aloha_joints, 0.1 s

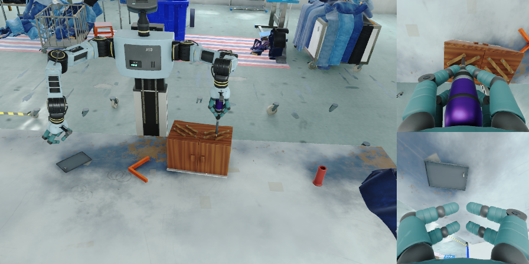R joints 92 39 -111 62 -88 86 -123, 557 -348 926, -14 -21 -97, 83 -55 0, 10, tips 19 -13 109, 19 13 109, -19 13 109, -19 -12 109. L joints 95 57 -77 72 -93 108 -75, 531 402 1108, -2 1 -100, -1 -100 -1, 8, tips 18 12 130, 19 -12 130, -19 -5 128, -19 5 128. Torso joints 734. Base. Camera 1777 289 1832, -83 2 -56, -1 100 5
[1.652, 0.989, -1.339, 1.260, -1.625, 1.887, -1.310, 0.07, 0.018, 0.012, 0.130, 0.019, -0.012, 0.130, -0.019, -0.005, 0.128, -0.019, 0.005, 0.128, 1.607, 0.673, -1.931, 1.089, -1.532, 1.501, -2.145, 0.09, 0.019, -0.013, 0.109, 0.019, 0.013, 0.109, -0.019, 0.013, 0.109, -0.019, -0.012, 0.109, 0.734, 0.000, 0.000, 0.000]

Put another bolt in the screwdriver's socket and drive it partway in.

[1.646, 0.989, -1.340, 1.262, -1.626, 1.880, -1.308, 0.00, 0.016, -0.013, 0.114, 0.031, 0.026, 0.099, -0.019, 0.024, 0.106, -0.016, -0.023, 0.108, 1.607, 0.674, -1.931, 1.090, -1.532, 1.501, -2.144, 0.08, 0.019, -0.013, 0.109, 0.019, 0.013, 0.109, -0.019, 0.013, 0.109, -0.019, -0.013, 0.108, 0.734, 0.000, 0.000, 0.000]
